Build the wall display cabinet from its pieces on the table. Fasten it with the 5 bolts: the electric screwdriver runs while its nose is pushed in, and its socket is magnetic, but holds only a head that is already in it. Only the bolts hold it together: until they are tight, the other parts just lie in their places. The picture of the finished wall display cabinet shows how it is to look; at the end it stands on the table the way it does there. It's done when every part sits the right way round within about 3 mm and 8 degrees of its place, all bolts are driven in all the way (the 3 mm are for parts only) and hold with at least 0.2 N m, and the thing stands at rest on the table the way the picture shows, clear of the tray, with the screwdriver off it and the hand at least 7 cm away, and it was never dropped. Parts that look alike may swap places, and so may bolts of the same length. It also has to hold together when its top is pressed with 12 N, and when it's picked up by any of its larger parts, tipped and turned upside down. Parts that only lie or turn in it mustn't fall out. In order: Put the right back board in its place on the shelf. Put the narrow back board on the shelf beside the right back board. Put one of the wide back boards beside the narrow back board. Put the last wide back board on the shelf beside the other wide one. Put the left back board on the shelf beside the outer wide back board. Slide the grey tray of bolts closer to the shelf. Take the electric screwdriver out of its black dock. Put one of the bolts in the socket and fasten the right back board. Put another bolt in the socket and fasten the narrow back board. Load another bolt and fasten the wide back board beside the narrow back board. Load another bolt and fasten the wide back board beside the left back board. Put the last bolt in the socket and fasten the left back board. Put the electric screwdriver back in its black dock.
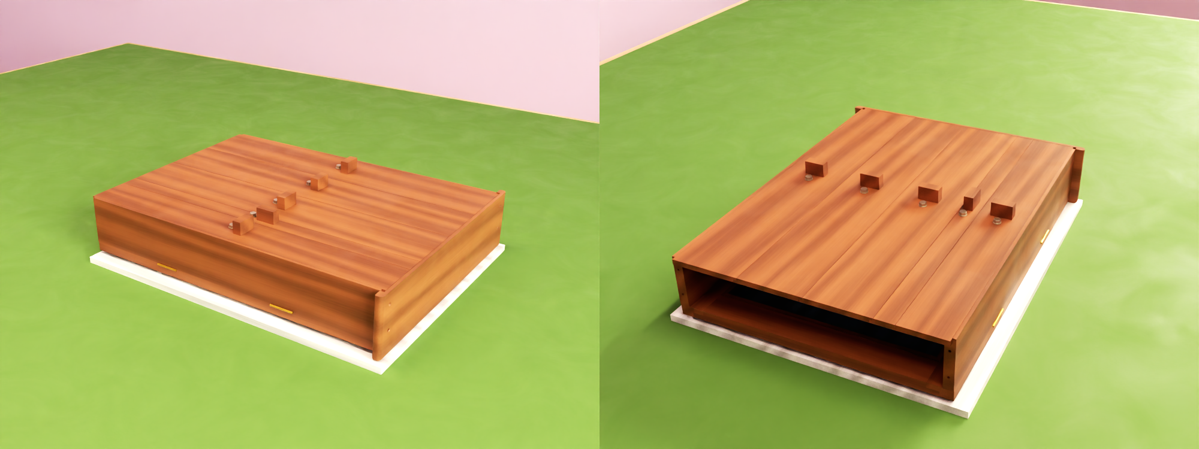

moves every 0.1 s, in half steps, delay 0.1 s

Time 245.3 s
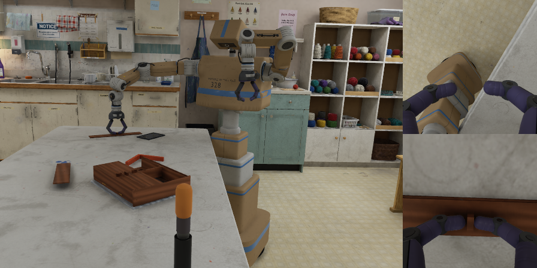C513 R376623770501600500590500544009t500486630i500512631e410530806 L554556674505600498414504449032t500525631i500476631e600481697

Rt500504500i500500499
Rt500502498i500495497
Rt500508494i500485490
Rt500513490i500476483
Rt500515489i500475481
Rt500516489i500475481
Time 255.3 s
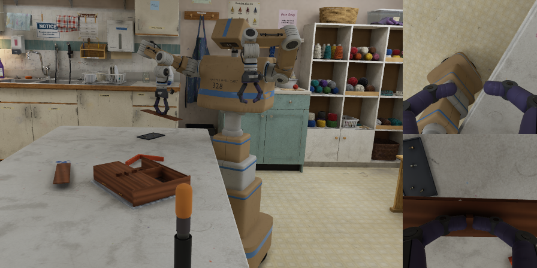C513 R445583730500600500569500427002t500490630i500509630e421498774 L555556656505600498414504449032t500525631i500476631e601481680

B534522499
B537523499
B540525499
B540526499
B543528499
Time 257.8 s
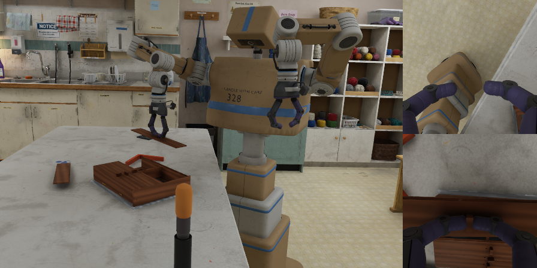C513 R457583597499600500567500426002t500490630i500509630e433498642 L566556521505600498413504451032t500525631i500476631e613480544

B529519499
B526517499
Rt500516488 B524515500
B522514500
B518512500
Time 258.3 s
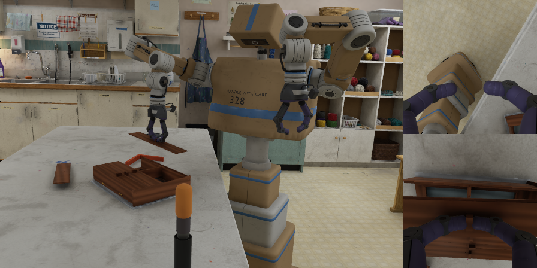C513 R458583579499600500567500426002t500490630i500509630e435498624 L567556503505600498413504451032t500525631i500476631e614480526

B515510499
B512508499
B508505500
B505503500
hold
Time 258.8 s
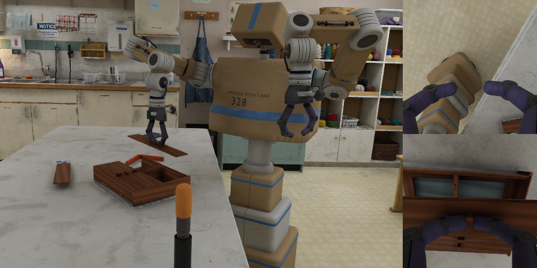C513 R459583570499600500567500426002t500490630i500509630e436498616 L568556494505600498413504451032t500525631i500476631e615480517

hold
hold
hold
hold
hold
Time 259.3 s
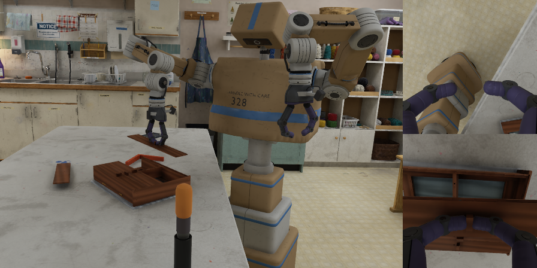C513 R459583570499600500567500426002t500490630i500509630e436498615 L567556493505600498413504451032t500525631i500476631e614480516

hold
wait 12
R486516500500500498500
R464542500497502496500
R454558501497502496500
R462556504497502496500
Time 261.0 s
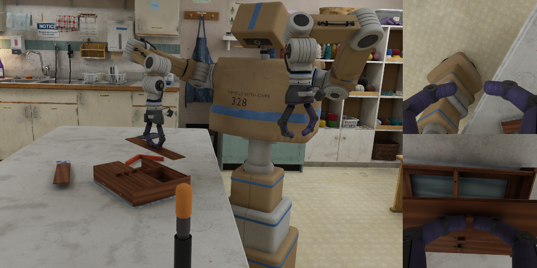C513 R455588569501600500566499425002t500490630i500509630e434501616 L568556493505600498413504451032t500525631i500476631e614480516

R478546503
R492534501
R500522500
R502514502
R502508502498500500500
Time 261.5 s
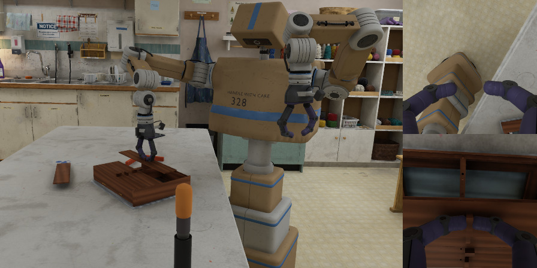C513 R449600570503600499566497425002t500490630i500509630e431509617 L567556494505600498413504451032t500525631i500476631e614480516

R502504502
hold
R502498502
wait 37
Ri500475481
hold
hold
hold
hold
hold
hold
hold
hold
hold
hold
hold
hold
hold
hold
R502500502
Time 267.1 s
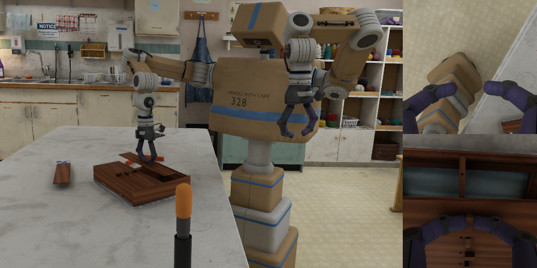C513 R449601570503600498566497425002t500490630i500509630e431510617 L567556494505600498413504451032t500525631i500476631e614480516

R502508502
R502514502
R503516504500502500500
R503514504
R502512502
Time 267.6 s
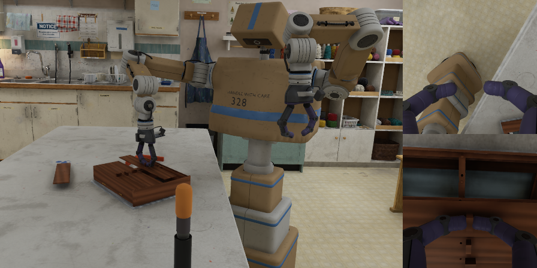C513 R449604570503600498565497424002t500490630i500509630e431512617 L567556493505600498413504451032t500525631i500476631e614480516

R502508502
hold
R502498502
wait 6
Rt500514490i500478484
R502498502t500510493i500482489
R502500500t500508495i500486492
Rt500506496i500489494
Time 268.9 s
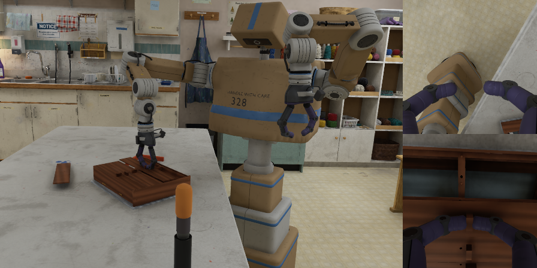C513 R449607570503600498565497424002t500490630i500509630e431514616 L567556494505600498413504451032t500525631i500476631e614480516

R502500502t500505497i500491496
R502500502t500504497i500493496
R502500502t500503498i500494497
R502500500
R504500499t500503498i500495497
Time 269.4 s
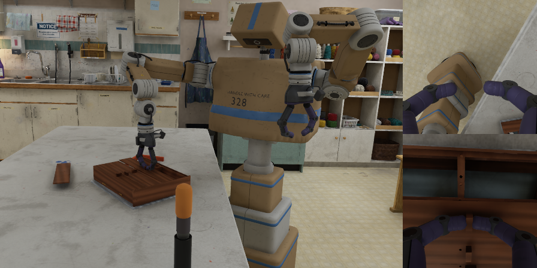C513 R449608570503600498565497424003t500489630i500509631e431514616 L567556494505600498413504451032t500525631i500476631e614480516

R504500497i500495498
Rt500503499i500496498
R502500498
Rt500503499
R502498500
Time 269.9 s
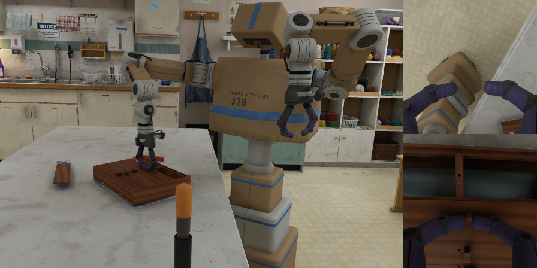C513 R449608569503600498565497424002t500489630i500508630e431514615 L567556494505600498413504451032t500525631i500476631e614480516

Ri500496498
R500498500
hold
R500500498
hold
hold
R502498502
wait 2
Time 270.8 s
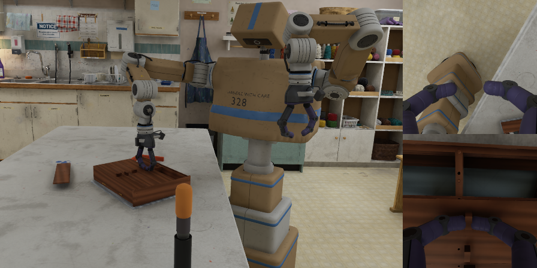C513 R449608569503600498565497424002t500489630i500507630e431515615 L567556493505600498413504451032t500525631i500476631e614480516

hold
hold
Re488584516
Le494502499
Re497540507
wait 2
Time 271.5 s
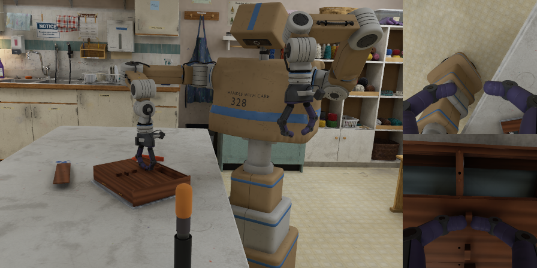C513 R449608569503600498565496424003t500489630i500508630e430524617 L567555494505600498413504451032t500525631i500476631e614480516

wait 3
Rt500502499
Rt500501500i500499500
R502498502t500499500i500501500
R502496502t500497500i500503500e501488494
Rt500494500i500506500
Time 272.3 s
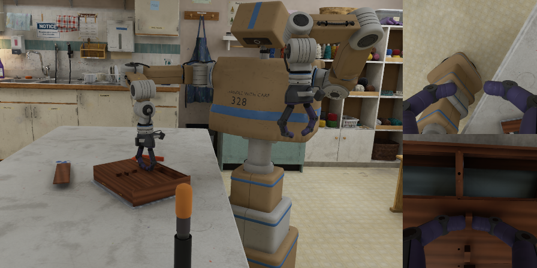C513 R449608569503600498565497424003t500488629i500508630e430525618 L567556494505600498413504451032t500525631i500476631e614480516

Rt500484502i500515500e501486494
R500494502t500484502
R500488502t500491501
R500478502t500496501e502478498
R502462498t500502499e505458495
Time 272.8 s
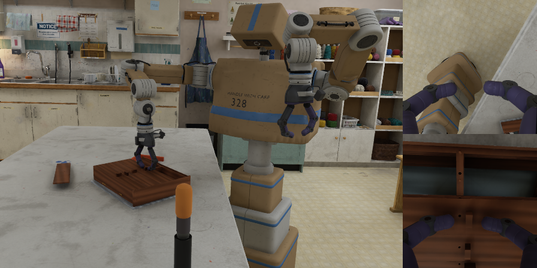C513 R449607569503600498565497424034t500472631i500523630e430522617 L567556493505600498413504451032t500525631i500476631e614481517

R502446498t500503499e507444495
R502438500e508444499
R502440500e510450500
R502462502
R502482502
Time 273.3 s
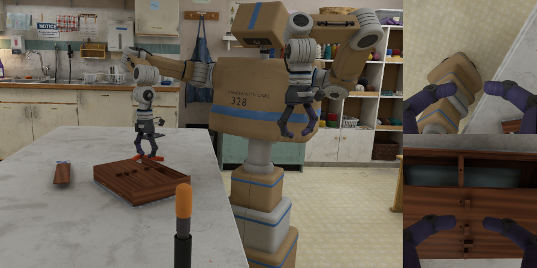C513 R449594568503600498565496424032t500475630i500523630e431509618 L568556494505600498413504451032t500525631i500476631e614480516

hold
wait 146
Rt500500501i500501501
Rt500493508i500509508
Rt500478515i500525516
Rt500461515i500538515
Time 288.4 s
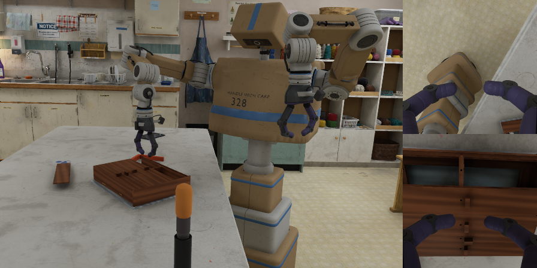C513 R449593568503600498565497424041t500471635i500528635e431508618 L567556494505600498413504451032t500525631i500476631e614481516

Rt500460508i500540508
Rt500474501
Rt500488499i500513499
Rt500496499
hold
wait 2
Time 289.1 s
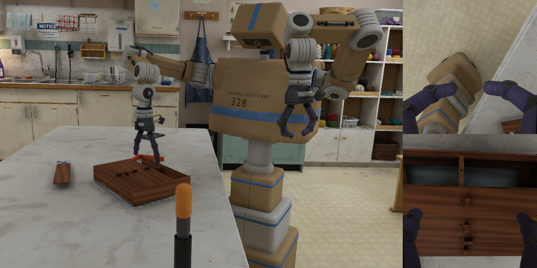C513 R449593568503600498565497424126t500426646i500574647e431508618 L567556494505600498413504451032t500525631i500476631e614481516

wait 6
R498496500502496502500t500503501i500497501
R488492500505488503500t500512504i500482505
R475488498509476507500t500521505i500468506e516478471
R459484498516464510500t500530504i500454503
R449482498520454513500t500521502i500467500e531468451
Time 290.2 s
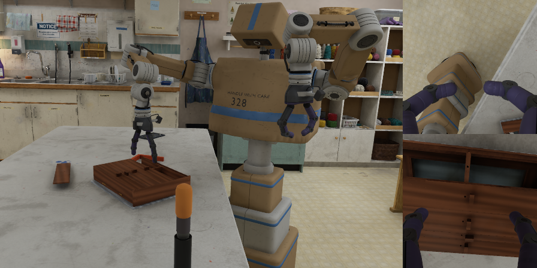C513 R446592568501600502572501430105t500437650i500559651e433506616 L567556494505600498413504451032t500525631i500476631e614481516

R445486500520452513500t500520498i500470494
R446488502521452515500t500488496i500511495
R442492507521450515500t500495495i500519496
R440496507521450515500t500490496i500513498
R443498509521452515500t500509497
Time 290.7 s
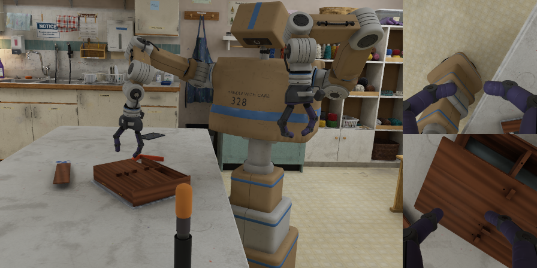C513 R433590568487598516592518464058t500454649i500529648e439500606 L567556493505600498413504451032t500525631i500476631e614480516

R445498511521452515500t500511499i500488499
R445500513519452515500t500511500i500494500e519498477
R443500513521450515500t500512500i500488500
R443496511521450515500t500512500i500488500
R445496511520452513500t500512500i500488500
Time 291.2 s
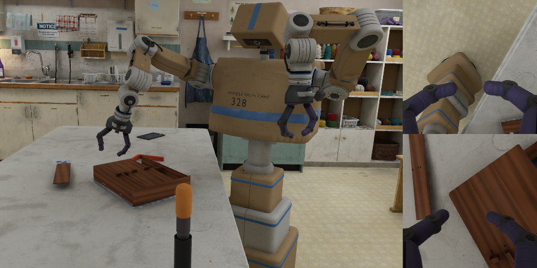C513 R417591570464590524593532516048t500465646i500530647e444500600 L568556493505600498413504451032t500525631i500476631e614481516

R447498510518452513500t500512500i500488500
R447498510519452515500t500512500i500488500
R447498512521452515500t500512500i500494500
R448502514521452515500t500505500i500494500
R446506516518450513500t500505500i500494500
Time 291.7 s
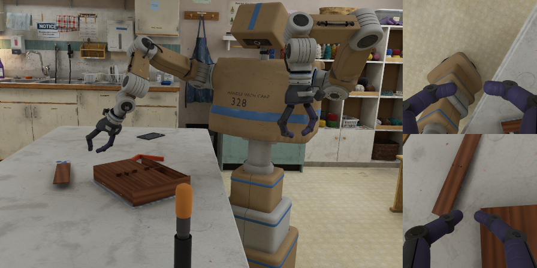C513 R403591573444581520572535560012t500484646i500512647e443501601 L567556493505600498413504451032t500525631i500476631e614481516

R446508518518450513500t500505500
R447512522521450515500t500505500i500494500
R447516526521450515500t500506500
R451518526518452513500t500502499i500496498
R451520526518452513500t500511495i500483492
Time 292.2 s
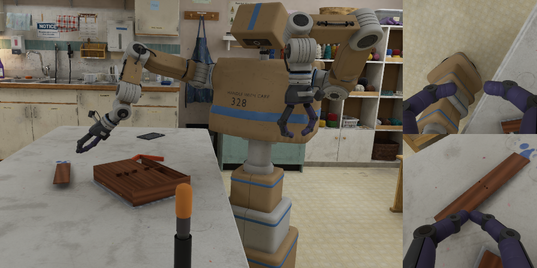C513 R388595578429571505533526591000t500491646i500506647e434507612 L567556494505600498413504451032t500525631i500476631e614481516

R451520526518450513500t500521488i500470481
R451518526518450513500t500529482i500460470
R453516525518450513500t500528482i500461470
R457512525518454513500
R465506520512464512500
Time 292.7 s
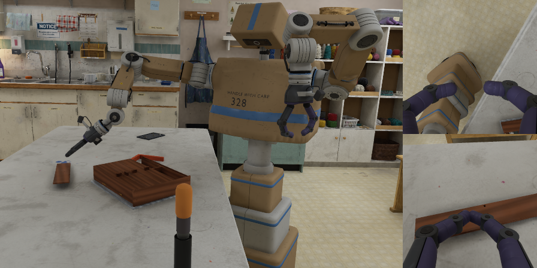C513 R375601586424563485488509599000t500494645i500504646e426516636 L567556494505600498413504451032t500525631i500476631e614481516

R474502514507474507500
R489498506503486504500
hold
hold
hold
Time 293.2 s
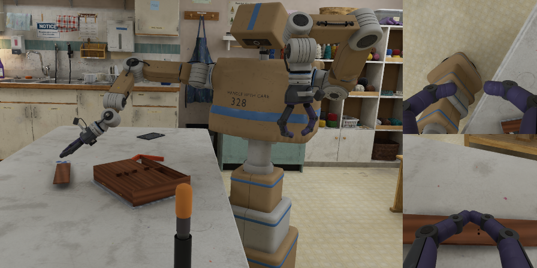C513 R369603589424560475470501595000t500495645i500504646e426521648 L567556494505600498413504451032t500525631i500476631e614481516

hold
hold
hold
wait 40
R500496502
R492504501e499510494
